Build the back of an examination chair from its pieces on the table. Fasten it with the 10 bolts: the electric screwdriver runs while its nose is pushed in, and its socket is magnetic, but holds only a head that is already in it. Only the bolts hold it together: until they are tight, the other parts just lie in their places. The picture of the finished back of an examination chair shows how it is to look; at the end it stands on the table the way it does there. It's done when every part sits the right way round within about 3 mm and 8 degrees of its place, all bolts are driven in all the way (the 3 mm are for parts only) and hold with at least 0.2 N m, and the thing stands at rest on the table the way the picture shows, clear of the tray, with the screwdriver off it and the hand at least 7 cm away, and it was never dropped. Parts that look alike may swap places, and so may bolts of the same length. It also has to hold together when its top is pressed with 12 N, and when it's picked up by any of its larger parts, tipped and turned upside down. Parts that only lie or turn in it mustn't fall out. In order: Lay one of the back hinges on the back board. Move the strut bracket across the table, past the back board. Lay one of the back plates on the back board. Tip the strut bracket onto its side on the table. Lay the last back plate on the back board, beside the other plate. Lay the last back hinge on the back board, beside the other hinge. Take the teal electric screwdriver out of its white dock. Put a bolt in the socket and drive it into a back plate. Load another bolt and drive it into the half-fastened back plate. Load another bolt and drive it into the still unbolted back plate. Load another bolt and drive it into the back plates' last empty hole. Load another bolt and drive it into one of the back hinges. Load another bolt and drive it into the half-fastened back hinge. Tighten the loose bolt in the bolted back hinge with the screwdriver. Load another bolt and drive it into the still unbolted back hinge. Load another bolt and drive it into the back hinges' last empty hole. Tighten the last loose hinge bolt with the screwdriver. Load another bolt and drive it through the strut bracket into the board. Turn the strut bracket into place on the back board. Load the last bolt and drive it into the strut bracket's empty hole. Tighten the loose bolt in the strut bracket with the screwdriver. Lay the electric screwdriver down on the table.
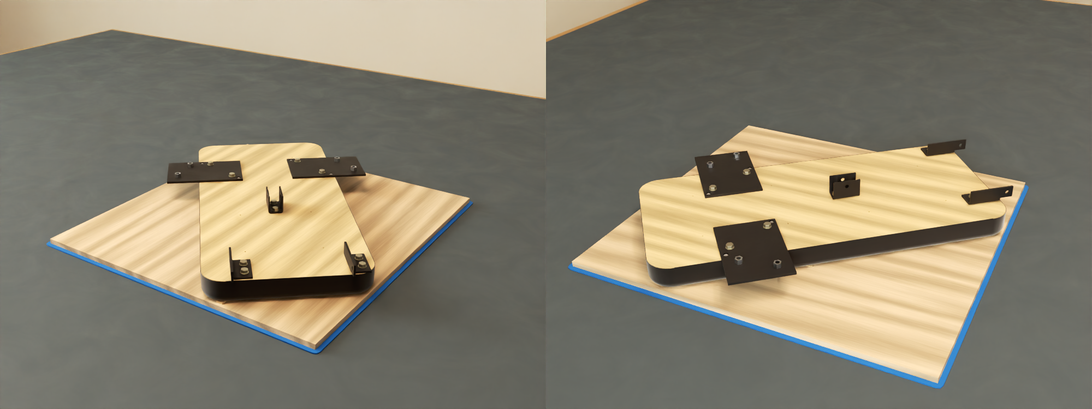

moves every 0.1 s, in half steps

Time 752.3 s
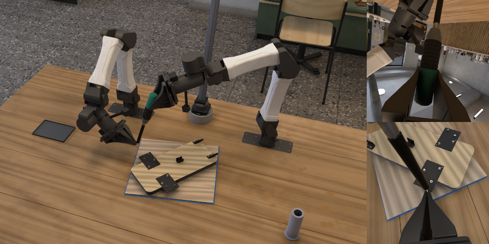C540 R458766535561569462458487410001 L471719539405518473528505404030

R529430497470514473500 L513594501515472468500
R524438497474506478500 L512584502509482470500
R516460496484502487500 L505536502505492487500
R511482500491500493500 L500490500501496502500
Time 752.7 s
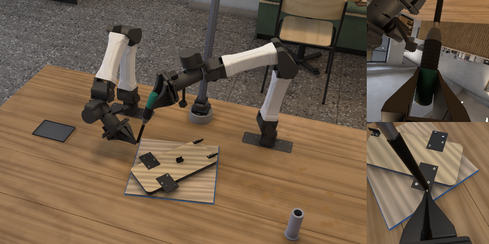C540 R458765535557566451446486417001 L471718539409518462541511409030

R510486498492498497500 L500482500502498506500
L498482501
R508484499 L498482501502500506500
hold
hold
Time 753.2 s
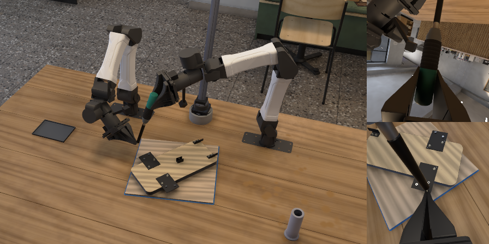C540 R458765535556566451445485418000 L471718538410518461541511410030

hold
hold
hold
hold
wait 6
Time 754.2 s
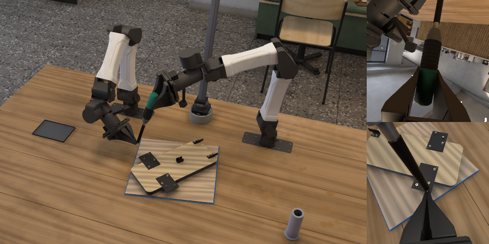C540 R458765535557566451445485417000 L471718538410518461541512410030

hold
hold
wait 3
R506486500494498496500
hold
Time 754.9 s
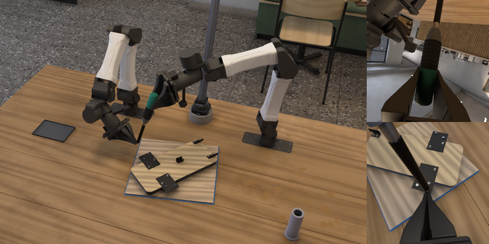C540 R458765535557566451445486417000 L471718538410518461541512410030

hold
R506488498 L496478500499500507500
R507488495498500496500 L494474496
R507490495500500496500 L494468496498500512500
R505494496501502497500 L491462499499502513500
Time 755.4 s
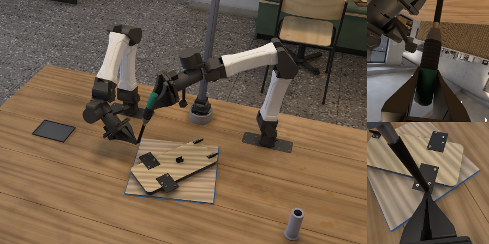C540 R459765535557566451445487418000 L471718538410518461542512410030

R505490496498500496500 L491470499498502512500
R507484495496498495500 L492482501499502507500
R509478494493496494500 L494492502499500503500
R510474494491494493500 L496506502499502498500
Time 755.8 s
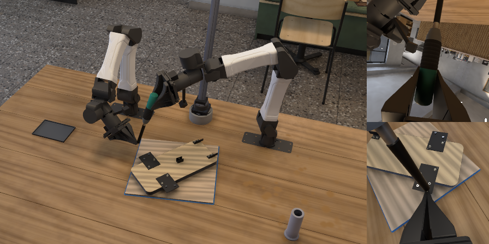C540 R459765535557566452444488418000 L471718538410519461541511410030

R516458491485492489500 L503538501501502487500
R524438490476488484500 L511578506501502471500
R523432488475484482500 L517588504500506468500
R521432487477480481500 L520582501499510470500
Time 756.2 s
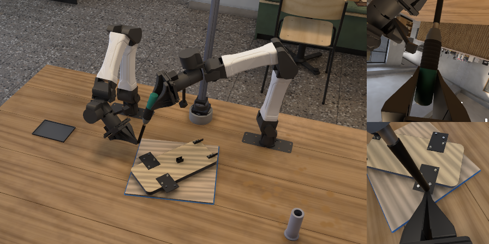C540 R459765535558566452445488417000 L471719538410520462541511409030

R518436486484472481500 L519582503496520469500
R518438486488464481500 L520584501494530470500
R521444487492458481500 L519584499492536469500
R522450491498458484500 L520582501490538470500
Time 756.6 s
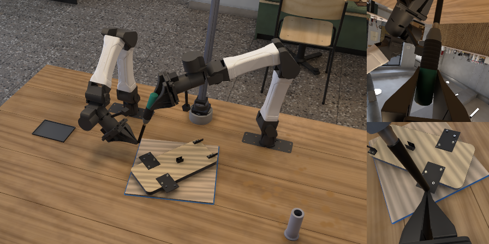C540 R459766535564569467461493408001 L471719539404518477524504403030

R523452493502460484500 L517586500492538469500
R526452494506462483500 L514590498493538466500
R526452494504470479500 L514592497497530467500
R524454496502482478500 L511590495500518468500
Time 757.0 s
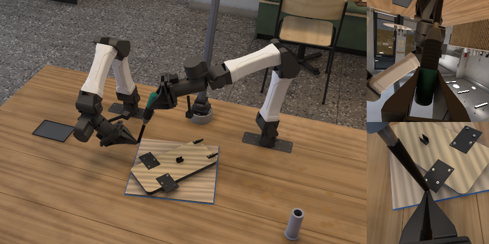C540 R459766535567573490484501401001 L472719539402518499500494400030

R519466499500490485500 L505552496499510481500
R508482499500496494500 L498498494495504498500
R507488501502498495500 L496484495495502504500
R507490501502498495500 L494484496
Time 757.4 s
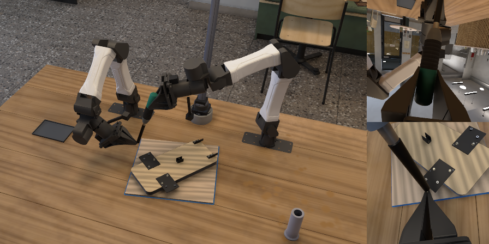C540 R459766535567574492488501401001 L471718539401517503496491400030

hold
L497482497
L497482497
hold
R507488501
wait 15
R507488501502498495514 L497482497
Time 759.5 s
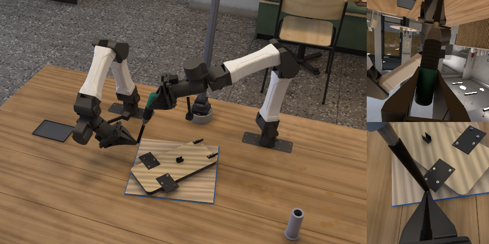C540 R459766535567574492488501401001 L471718539402517503496491400030

R505494502503498497509 L495466498496502510500
R501502502503498501500 L493448499493502516500
R494506502 L497432499493502520500
R487510501501500502500 L503416503492502523500
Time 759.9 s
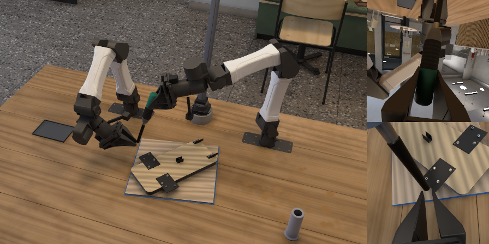C540 R458767535566575493488501401015 L471717539401517503495491400030

R485512500 L506408504
R481514497 L510402503
R484514498 L509402505491502525500
hold
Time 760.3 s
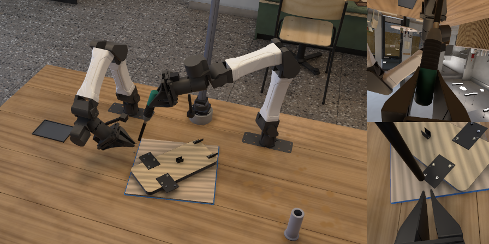C540 R456769535566574493488501401010 L472715539402517503495491400030

hold
hold
hold
hold
hold
hold
hold
hold
hold
hold
hold
hold
hold
L501420502
hold
hold
L501420502
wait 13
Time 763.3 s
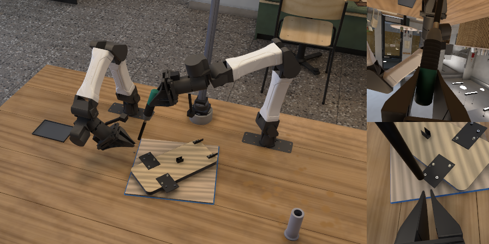C540 R456768535566574493487501401010 L472714539401517503495491400030

hold
hold
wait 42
R495504498501498502520
R498504501500498504500 L505424496492498523500
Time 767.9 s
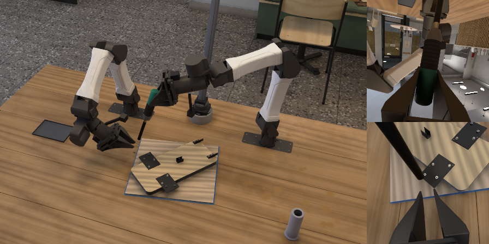C540 R456769535566574493488501401030 L473714539401517503496491400030

R500504504499496509500 L509426485493494520500
R497512514500492522500 L521428466498486516500
R496522523500488537500 L533428443501476513500
R491528530497482551500 L548426422501466508500
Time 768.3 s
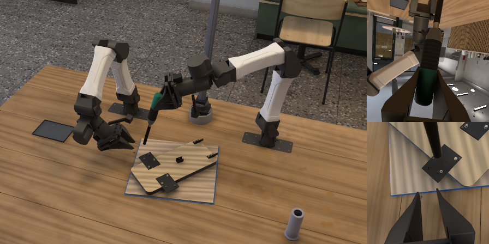C540 R455772538554584497494501400030 L477715531403522493506495400030

R480532530497480562500 L565426411502460506500
R467530524494482569500 L580430409504456505500
R457522517490484571500 L588434414504454505500
R457510511489486563500 L592436424503452503500
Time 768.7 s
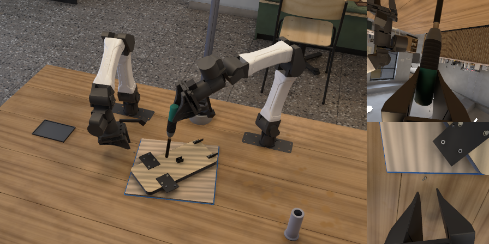C540 R449777543511599498507498400030 L493715514412535467535500406030

R460502503489490552500 L594436434503454503500
R472498501491494536500 L590436446500458504500
R484496498493498520500 L580438457499464507500
R493498499495500509500 L553440472496474510500
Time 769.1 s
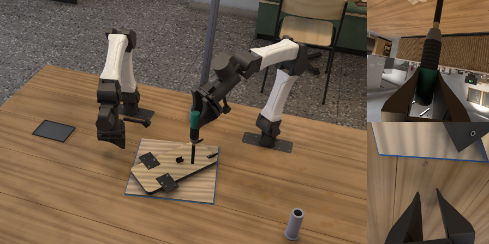C540 R444777543491599495512496401030 L510714505427545449558502419030

L529442482492484512500
R497498499 L512442487
hold
hold
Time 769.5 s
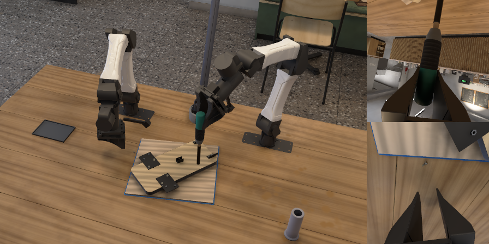C540 R444777543491599495512496401030 L513714504429547447561502421030

R498496496495500504500
hold
hold
hold
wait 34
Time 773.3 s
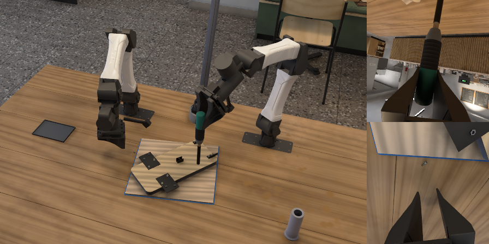C540 R444777543490599494512495401030 L513714504429547447561502421030

R500498500496500502486
R504498500497494499500
R510498504498482496500
R517498510498460494500
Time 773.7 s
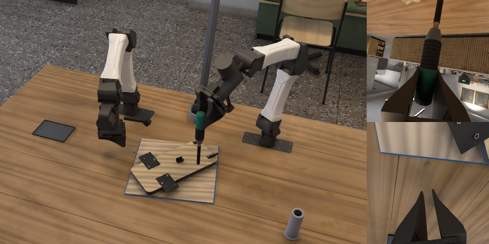C540 R445777544492600494520495402016 L513714504429547447561502421030

R522500517496438495500
R524502522496416495500
R525504524493400494500
R521504520489394494500
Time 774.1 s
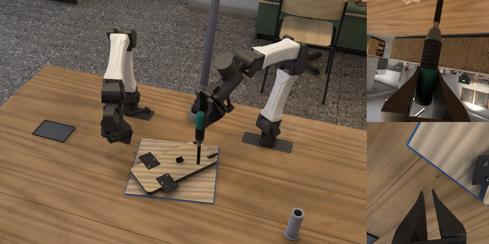C540 R449778548500599490571493430016 L513714504429547447561502421030

R518504517487392495500
R513504512486392497500
R511506506483394496500
R510508498480394498500
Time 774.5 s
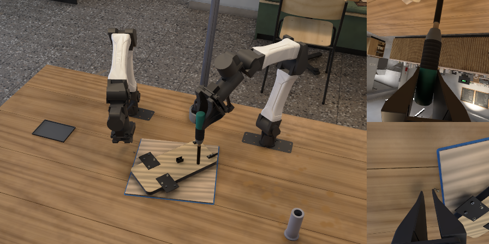C540 R451779550512598486599488496016 L513714504429547447561502421030

R510508494478394498500
R514506486474392500500
R514504481473396498500
R517504478471402499500
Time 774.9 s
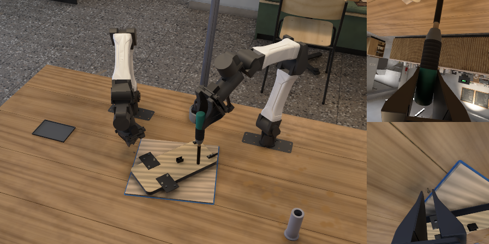C540 R452781547523596483576493564016 L513714504429547447561502421030

R520504479474416500500
R517508484480438499500
R513516490488462498500
R510526498496480500500
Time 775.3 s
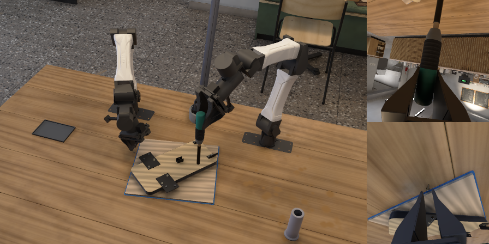C540 R455783545529594482548502588016 L513714504429547447561502421030

R507532501
R504530505
R504522505
R503514503
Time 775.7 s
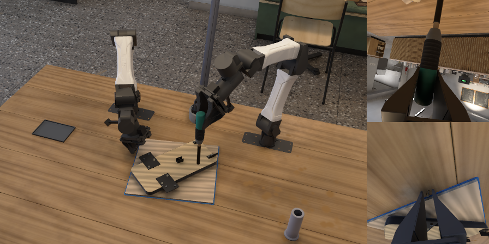C540 R455786545529594482546503589016 L513714504429547447561502421030

hold
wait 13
R503510503504498498490
hold
hold
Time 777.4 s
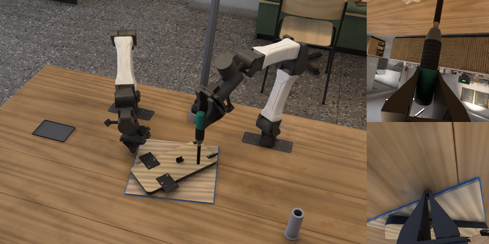C540 R455786544529594482546503589006 L513713504429546447561502421030

R504510505504498498500
hold
R504510505504498498497
hold
R502508506
R502504504504498498506
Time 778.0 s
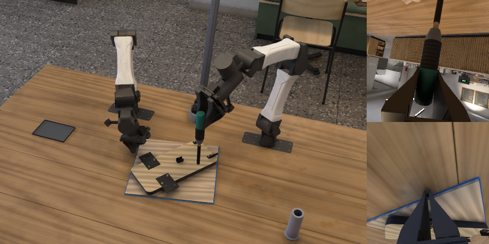C540 R455786544529594482546503589006 L513713504429546447561502421030

R503498501504494498500
R502494499504476498500
R501492497500450500500
R501494493498434501500
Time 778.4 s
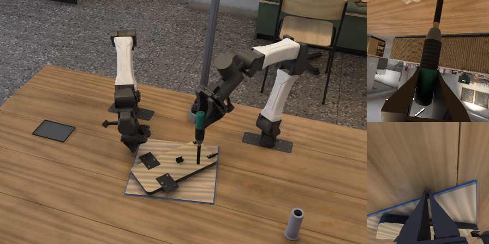C540 R455786545531594488531502595006 L513713504429546447561502421030

R500498494498432501500
R501504497500448500500
R503510501501474497500
R503512503
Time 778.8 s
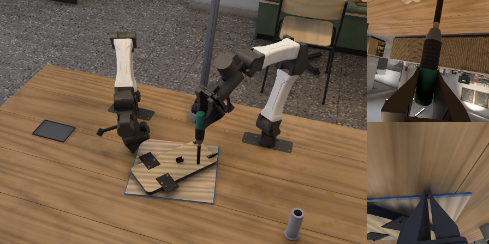C540 R454786544532595497497504600006 L513713504429546447561502421030

R502510504504498498500
R500508504504498498515
R500508504502500499510
hold
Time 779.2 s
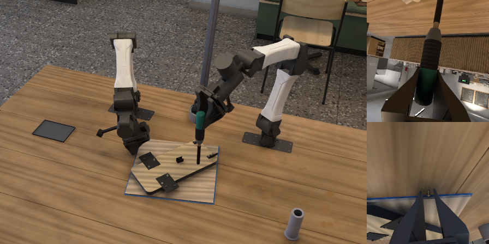C540 R454787544532595498496504600019 L513713504429546447561502421030

hold
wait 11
R501504502
R502482499499498498500
R502462495497500499500
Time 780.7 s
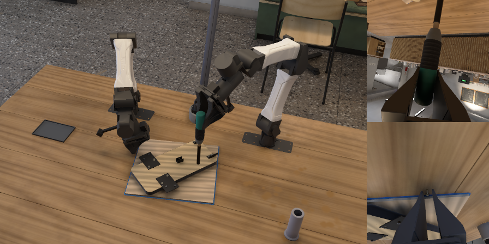C540 R454786545532595499496503600016 L513713504429546447561502421030

R501454493496502500500
R498460494496510502493
R493474509503526503500
R486484523509544505500
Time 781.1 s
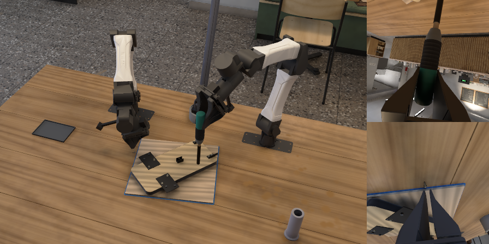C540 R454781546531595497508500600008 L513713504429546447561502421030

R487486531512566508500
R487486538516584508500
R489488541518594508500
R493488542518596508500
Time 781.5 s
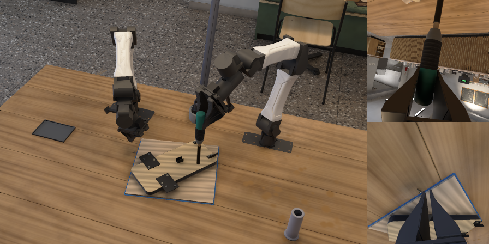C540 R452778552524597492560492579008 L513713504429546446561502421030

R498490538516598507500
R502492532516600507500
R506494526515600505500
R508494520513600505500
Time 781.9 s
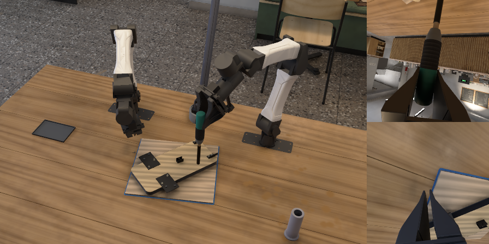C540 R454776557515598490597488523008 L513713504429546446561502421030

R510496513511600506500
R509500507511600506500
R507506501511602506500
R507510497511602506500
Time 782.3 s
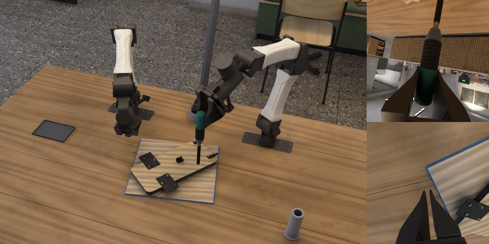C540 R456776557505599490589491455008 L513713504429546446561502421030

R504510488509600507500
R500512478507600508500
R493514473507600508500
R487514469505600511500
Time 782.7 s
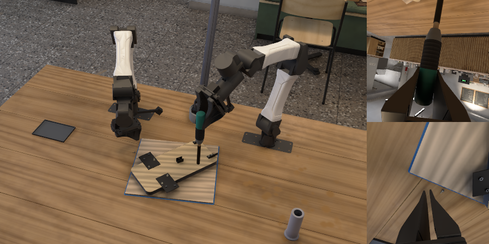C540 R457779553495600494540496409008 L513713504429546446561502421030

R481514464503600512500
R478514462499598513500
R477514466498584512500
R476514473498568512500
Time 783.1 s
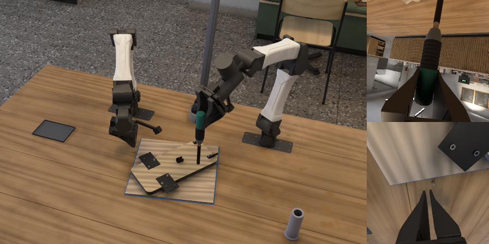C540 R454782546486599499480496402008 L513713504429546446561502421030

R482510482499546509500
R487504490500526506500
R493500494502510504500
hold
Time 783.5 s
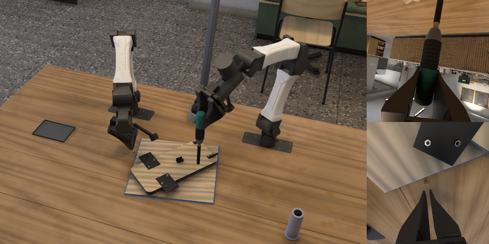C540 R452783544484599501465496407008 L513713504429546446561502421030

hold
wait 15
R496506502502498504500
R495514504503492503500
R496524506503482503500
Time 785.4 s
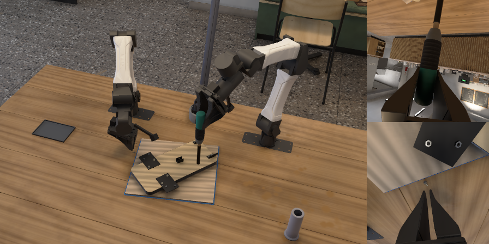C540 R452783544484599500468495405008 L513713504429546446561502421030

R499534507504472505500
R496532506504472505500
R497524503503478503500
R499516503
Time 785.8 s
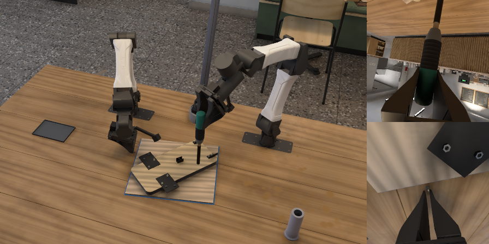C540 R452787544483598499483496401008 L513713504429546446561502421030

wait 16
R499512503
R500510500
R501508497501500502500
R502508495
R503506492500500500500
hold
R503506492498500501492
hold
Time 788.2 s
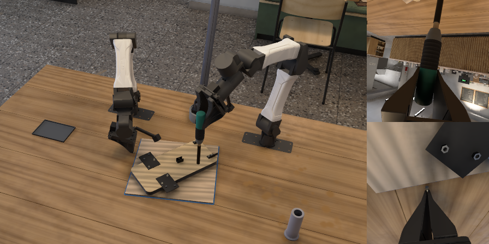C540 R453787544482598497484494402001 L513713504429546446561502421030

hold
hold
hold
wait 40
R502506499503500501514
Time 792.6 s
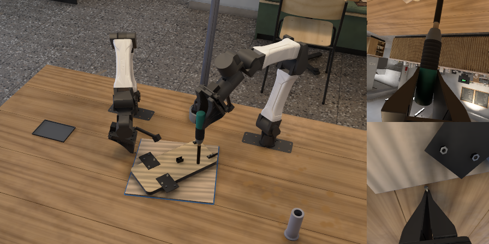C540 R453787544482598497484495402001 L513713504429546446561502421030

R502506499503500501508
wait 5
R504506498
R504504500
R506504500
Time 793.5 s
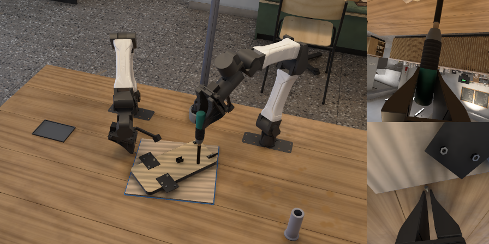C540 R453787544482598498483495402009 L513713504429546446561502421030

hold
R508502499502500499500
hold
R506502498
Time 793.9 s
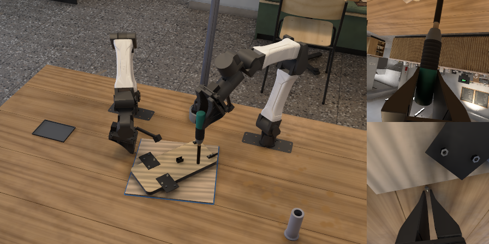C540 R453787544482598498484495401009 L513713504429546446561502421030

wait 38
R506502500
R506502500503500501500
hold
R506502498502500499500
